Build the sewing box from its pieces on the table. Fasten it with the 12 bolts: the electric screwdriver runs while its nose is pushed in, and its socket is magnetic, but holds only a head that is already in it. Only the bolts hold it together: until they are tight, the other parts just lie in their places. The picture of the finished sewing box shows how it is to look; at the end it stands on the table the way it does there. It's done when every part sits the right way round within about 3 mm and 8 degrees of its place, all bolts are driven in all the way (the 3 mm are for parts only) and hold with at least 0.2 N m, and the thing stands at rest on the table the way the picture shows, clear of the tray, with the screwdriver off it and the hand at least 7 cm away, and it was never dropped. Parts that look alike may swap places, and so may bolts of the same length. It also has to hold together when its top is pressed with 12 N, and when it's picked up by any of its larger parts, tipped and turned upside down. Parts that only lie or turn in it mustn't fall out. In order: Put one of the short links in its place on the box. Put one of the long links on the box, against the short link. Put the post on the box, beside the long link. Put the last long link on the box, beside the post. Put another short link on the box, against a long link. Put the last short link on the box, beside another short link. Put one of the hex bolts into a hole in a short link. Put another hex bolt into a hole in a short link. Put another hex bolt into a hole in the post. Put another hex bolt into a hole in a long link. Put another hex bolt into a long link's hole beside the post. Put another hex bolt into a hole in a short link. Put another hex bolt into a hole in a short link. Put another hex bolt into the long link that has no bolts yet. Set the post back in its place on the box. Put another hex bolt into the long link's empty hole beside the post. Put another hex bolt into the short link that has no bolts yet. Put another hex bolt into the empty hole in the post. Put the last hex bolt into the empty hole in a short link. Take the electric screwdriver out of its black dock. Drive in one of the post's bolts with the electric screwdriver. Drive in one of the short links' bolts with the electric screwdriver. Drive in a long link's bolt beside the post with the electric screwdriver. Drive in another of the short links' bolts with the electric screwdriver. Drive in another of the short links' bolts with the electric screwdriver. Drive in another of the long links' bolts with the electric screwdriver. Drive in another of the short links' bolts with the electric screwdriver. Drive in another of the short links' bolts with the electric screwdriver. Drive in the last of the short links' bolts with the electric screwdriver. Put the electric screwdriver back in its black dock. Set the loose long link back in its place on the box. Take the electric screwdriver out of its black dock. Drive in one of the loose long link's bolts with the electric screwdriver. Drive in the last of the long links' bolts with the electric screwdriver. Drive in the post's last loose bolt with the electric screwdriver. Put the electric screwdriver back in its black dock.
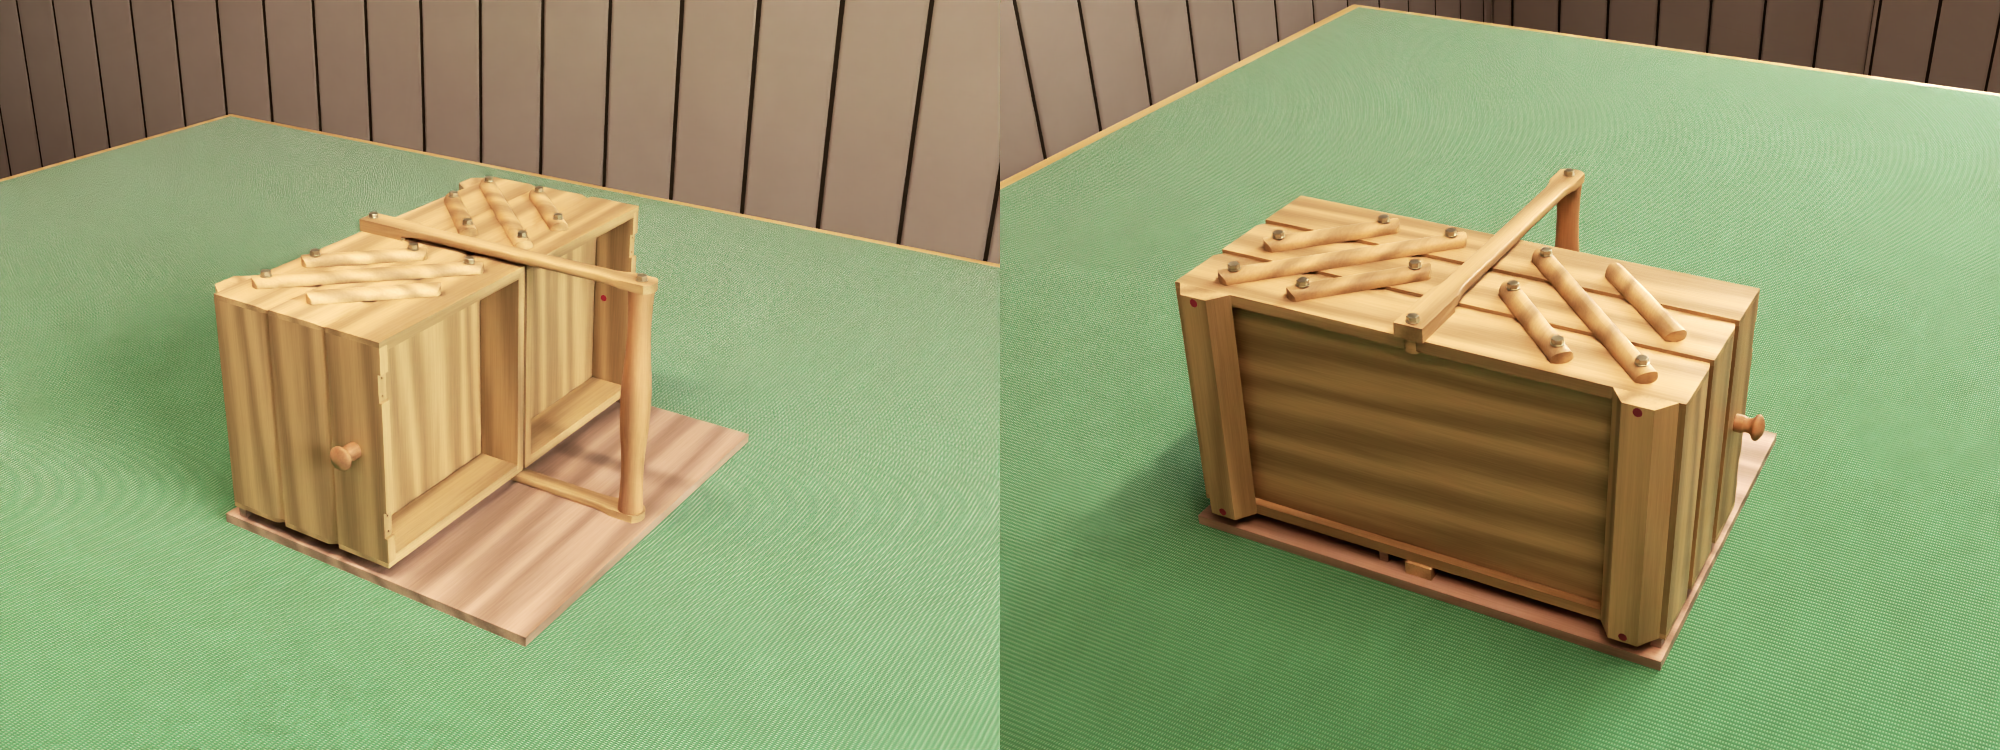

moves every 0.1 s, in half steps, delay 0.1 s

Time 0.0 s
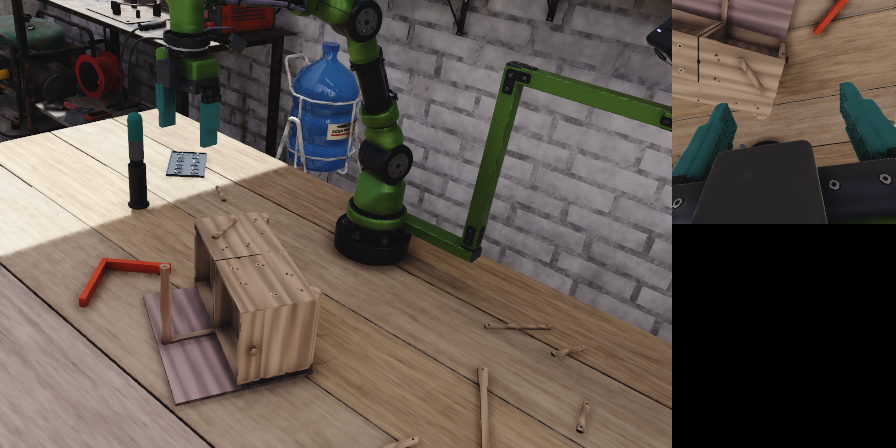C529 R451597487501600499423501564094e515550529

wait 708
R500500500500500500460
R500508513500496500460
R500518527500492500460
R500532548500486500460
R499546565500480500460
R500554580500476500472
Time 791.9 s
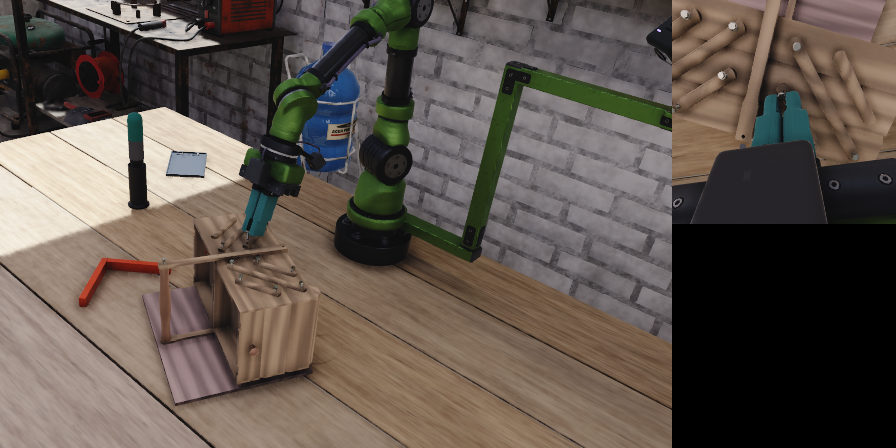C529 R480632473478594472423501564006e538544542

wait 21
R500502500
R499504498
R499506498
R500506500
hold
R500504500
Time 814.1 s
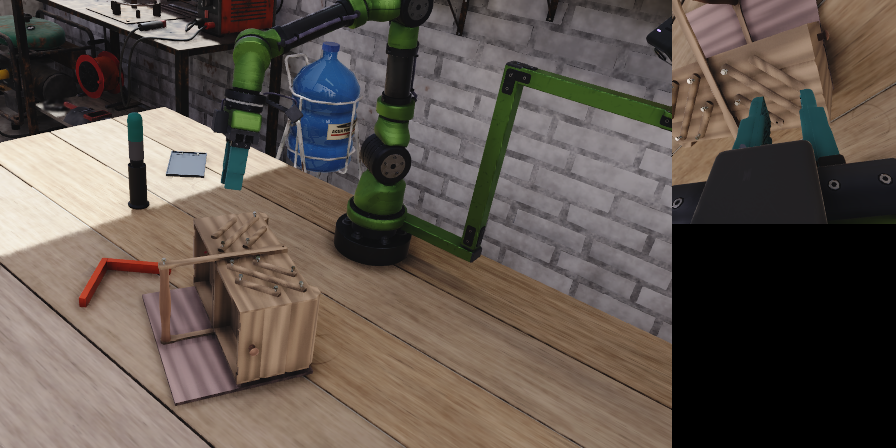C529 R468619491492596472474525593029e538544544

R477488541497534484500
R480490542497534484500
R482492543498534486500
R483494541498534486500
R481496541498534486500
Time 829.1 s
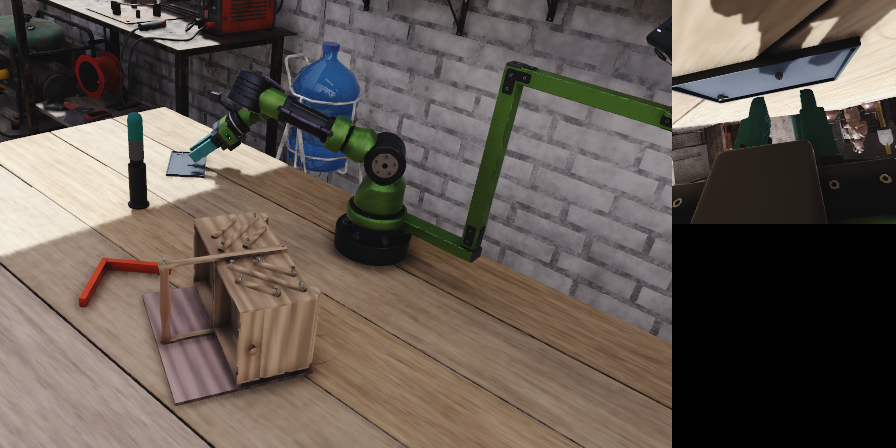C529 R425667624422562488513497401029e467599559

R507496502501498523500e495524512
R504496501501500516500e495522506
R504498501501500510500
hold
hold
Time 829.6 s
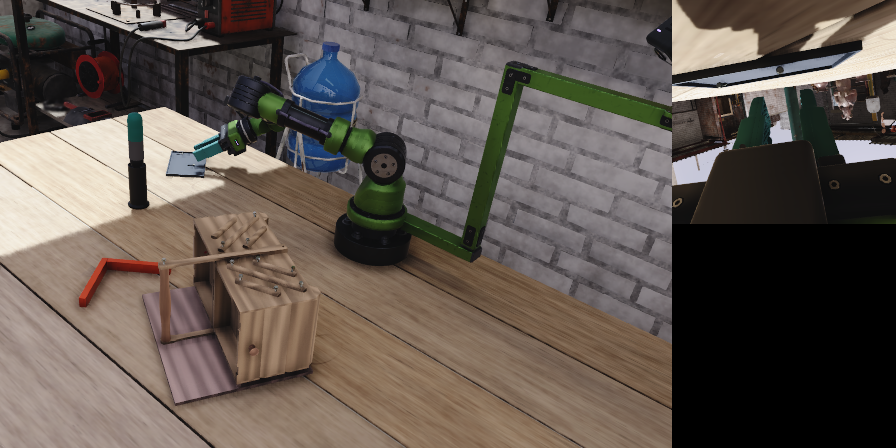C529 R427666624413548488514500401029e467603563

hold
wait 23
R498502501500502500483
R496508499500508500500e493512485
R493514498500514500500
R492516496500516500500
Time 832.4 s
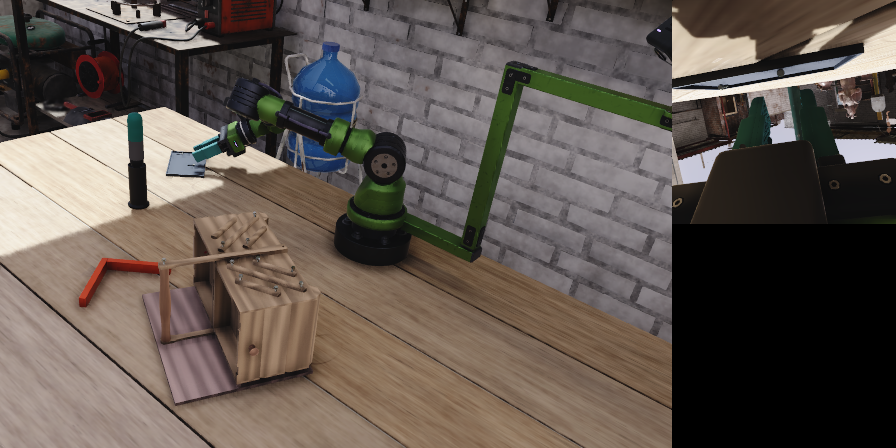C529 R426667624413548491510500401029e467604562

R492514496500514500500
R493512498500510500500
R494512500
R496512499500502500500
R496510501
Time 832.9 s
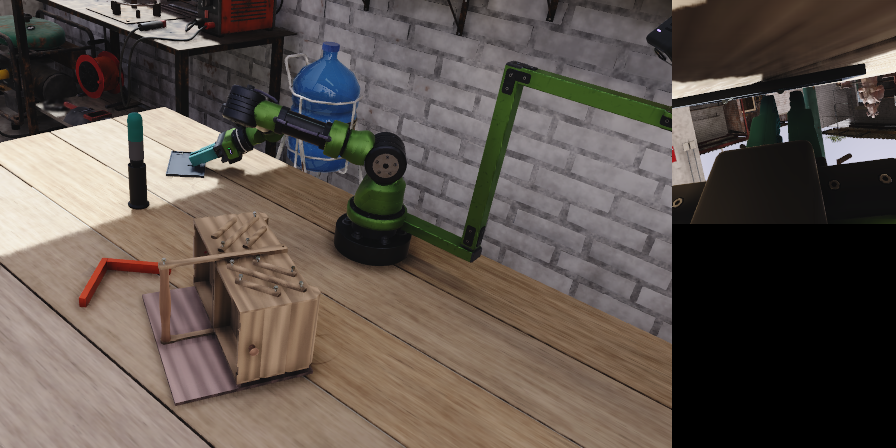C529 R424671624412548499501500400012e465606556

R494508500
R496506501
hold
R500504500
R500504500500500500488
hold
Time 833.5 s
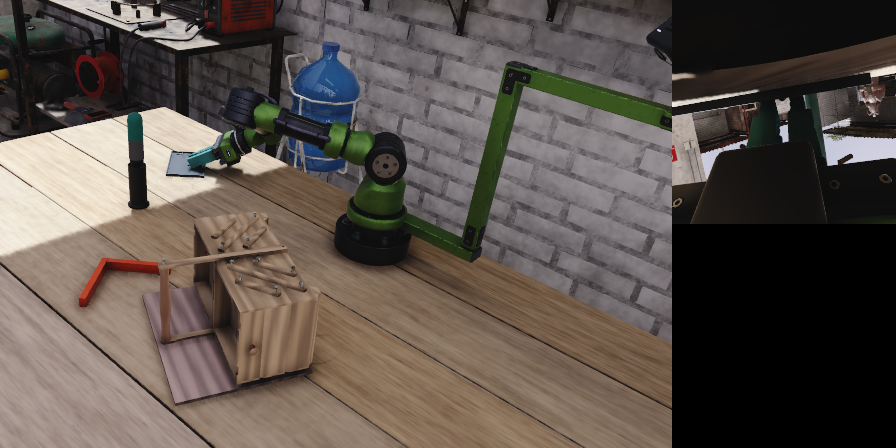C529 R423672624412548499501500400012e465607557

hold
R501504497499500498500
hold
hold
R500504500
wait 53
R500494500
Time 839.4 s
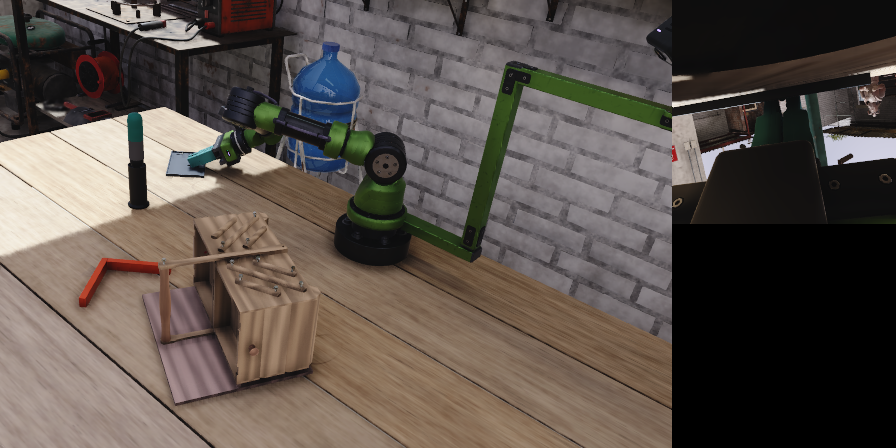C529 R423672624412548499501499400006e465607557

R499478498e501490491
R503460482499494496500
R509456453497482490500
R515456433496472489500
R517462421496466487500
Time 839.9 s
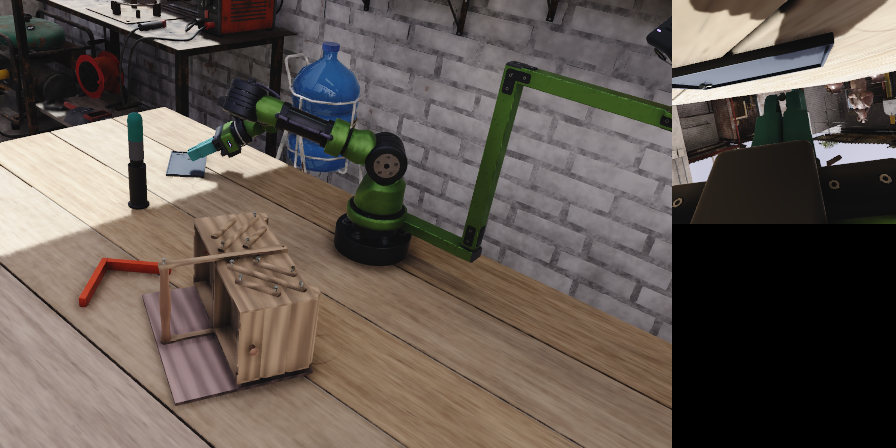C529 R425664617415552491509498400006e466602553

R519466419496464487500
R519466419496464487500e518450478
R519466421498462488500
R518470423499462490500
R519472427499462490500
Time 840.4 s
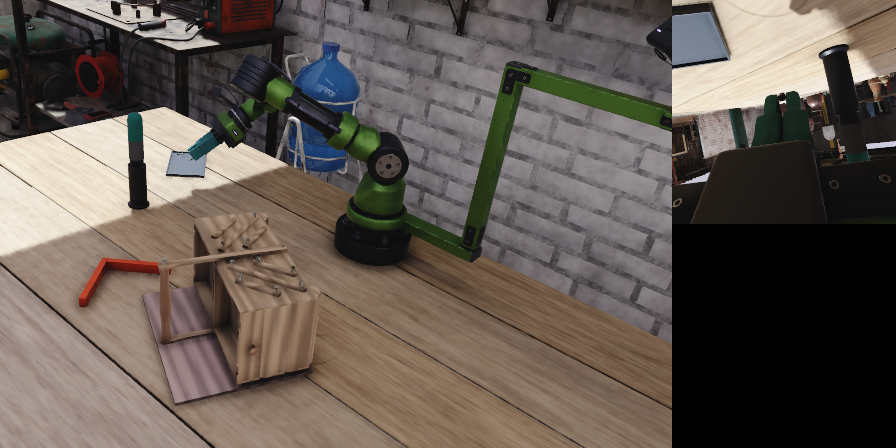C529 R430655596428560465540494408006e471588547

R522472428501462491500
R522472430502460493500
R520472431502460493500
R520470435502462493500
R522470437505462494500e527468479
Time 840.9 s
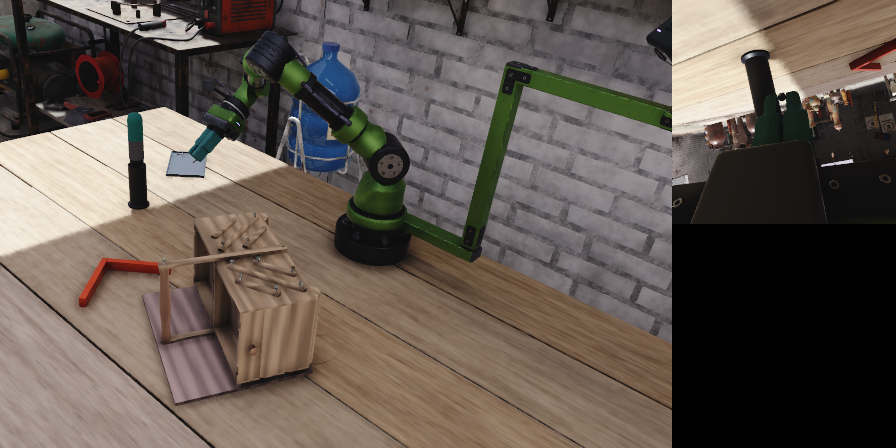C529 R435647577449566444568491427006e478575542

R523472438505462496500
R523474440504462499500
R525474444504462499500
R525474446504462501500
R524474449507462502500
